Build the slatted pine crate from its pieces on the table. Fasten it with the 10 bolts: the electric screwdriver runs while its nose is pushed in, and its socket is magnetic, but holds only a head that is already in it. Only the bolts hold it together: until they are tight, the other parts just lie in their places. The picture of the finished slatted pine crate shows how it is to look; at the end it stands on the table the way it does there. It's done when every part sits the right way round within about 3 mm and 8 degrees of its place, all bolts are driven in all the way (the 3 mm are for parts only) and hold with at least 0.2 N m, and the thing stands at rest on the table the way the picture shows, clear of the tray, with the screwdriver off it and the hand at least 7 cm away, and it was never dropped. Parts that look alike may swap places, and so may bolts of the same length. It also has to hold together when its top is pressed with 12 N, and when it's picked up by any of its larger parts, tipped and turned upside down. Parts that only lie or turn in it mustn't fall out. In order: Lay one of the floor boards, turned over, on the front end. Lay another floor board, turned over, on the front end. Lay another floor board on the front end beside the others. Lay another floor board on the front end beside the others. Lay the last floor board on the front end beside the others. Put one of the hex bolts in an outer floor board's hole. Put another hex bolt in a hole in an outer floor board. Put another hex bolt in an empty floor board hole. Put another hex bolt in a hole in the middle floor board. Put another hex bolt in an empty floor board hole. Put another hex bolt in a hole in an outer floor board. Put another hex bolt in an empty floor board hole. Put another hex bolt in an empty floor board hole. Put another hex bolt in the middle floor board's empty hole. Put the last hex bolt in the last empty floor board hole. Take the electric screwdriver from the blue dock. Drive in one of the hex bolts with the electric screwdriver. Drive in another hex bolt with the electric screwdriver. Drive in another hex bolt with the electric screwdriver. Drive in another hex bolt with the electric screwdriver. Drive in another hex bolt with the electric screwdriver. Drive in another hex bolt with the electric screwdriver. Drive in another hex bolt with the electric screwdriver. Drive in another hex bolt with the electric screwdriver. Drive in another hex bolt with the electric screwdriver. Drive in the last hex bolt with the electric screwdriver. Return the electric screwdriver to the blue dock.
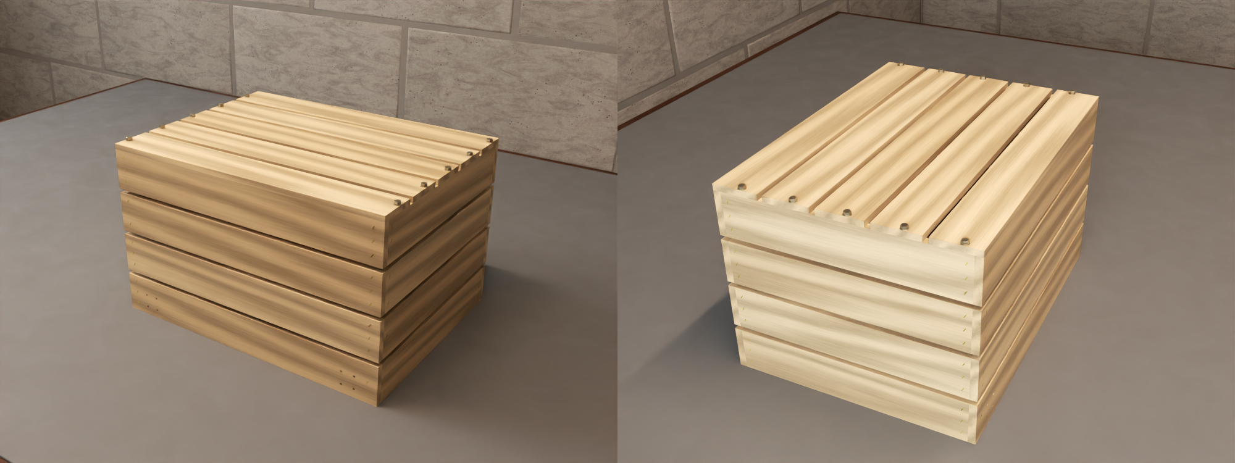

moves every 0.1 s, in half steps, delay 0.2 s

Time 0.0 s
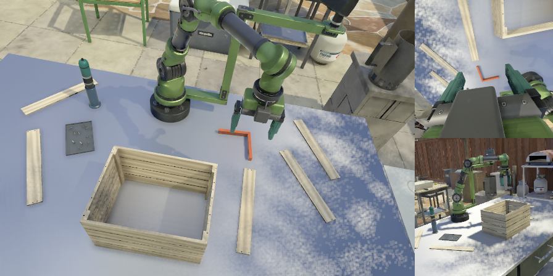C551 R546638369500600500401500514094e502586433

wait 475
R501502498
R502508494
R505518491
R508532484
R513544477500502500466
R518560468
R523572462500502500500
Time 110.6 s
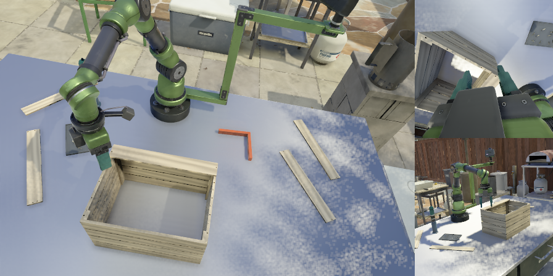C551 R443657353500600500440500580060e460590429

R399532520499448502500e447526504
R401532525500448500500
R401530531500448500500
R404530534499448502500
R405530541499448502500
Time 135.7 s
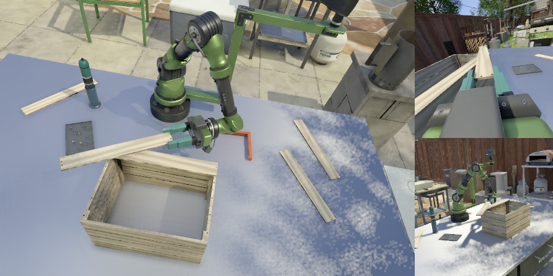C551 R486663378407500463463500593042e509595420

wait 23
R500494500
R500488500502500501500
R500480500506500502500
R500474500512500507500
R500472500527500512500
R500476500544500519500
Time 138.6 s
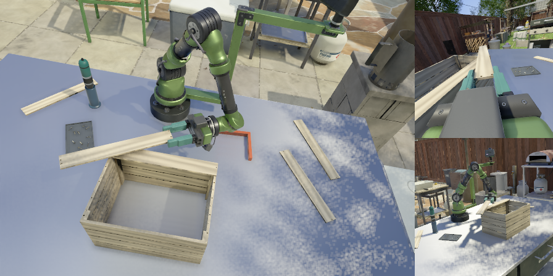C551 R486660378407501463463497593042e508593422

R500482500563500526500
R500490500576500531500e498494510
R500496500583500535500
R500498500589500537500
R500500500593500537500
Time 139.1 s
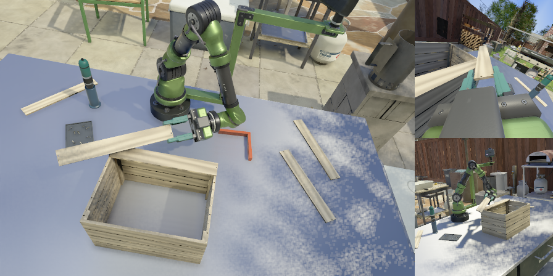C551 R486655378407500463470443576042e507590427

R500500500593500537500
R500500500593500537500
R500498500590500538500
R500500500591500536500
R500500500593500537500
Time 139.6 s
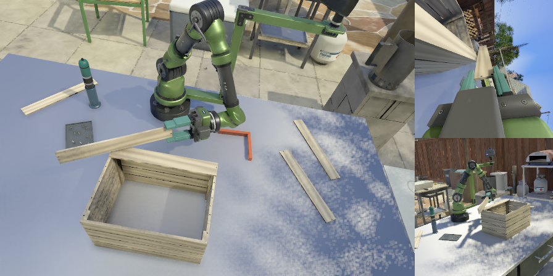C551 R486655378407500463498400504042e509590429

R500500500592500539500
R500500500592500539500
R500500500591500536500
R500502500587500535500e500500500
R500510500576500531500
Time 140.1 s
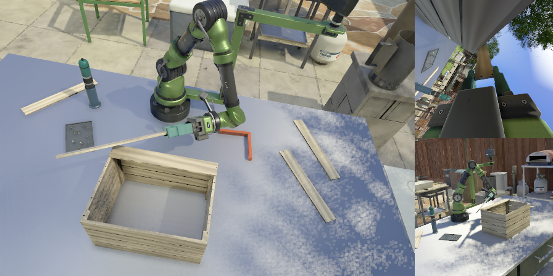C551 R486655378407500463529436428042e512590431

R500516500563500526500
R500522500546500519500
R500524500531500514500
R500524500517500506500
R501522498
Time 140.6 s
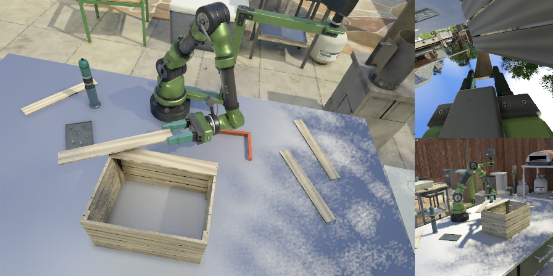C551 R486659378407500463537494407042e514591429

R500514500502500501500
R500508500
hold
hold
hold
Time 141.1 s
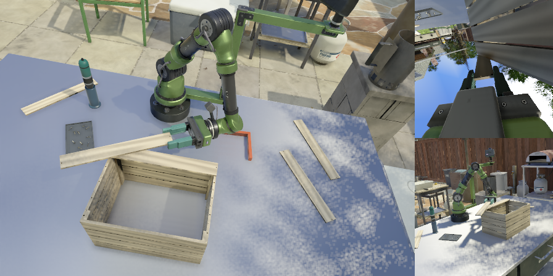C551 R486663378407499463537500407042e516594426

hold
hold
R500500500501500498520
hold
hold
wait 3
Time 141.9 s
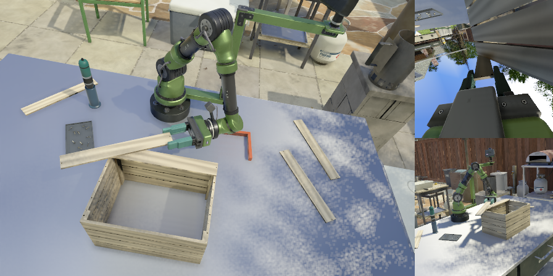C551 R486663378407500463537500407050e516594426

hold
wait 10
R506500502
R511500504
R521496508
R527488512
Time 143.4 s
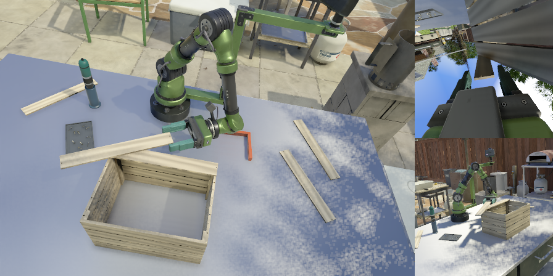C551 R487663378407500463537500407062e516594426

R528478511501500496500e489488511
R524470509505502493500
R511466500512504485500
R497466490518506475500
R475472480524510464500
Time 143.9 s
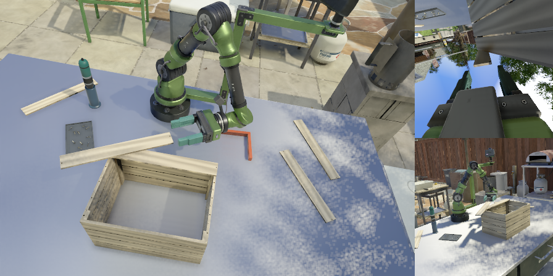C551 R494658381407505464536501407062e515592430

R459482472530512454500
R449492470532512448500
R445496471532510444500
R442498472529506440500
R441498474523506438500
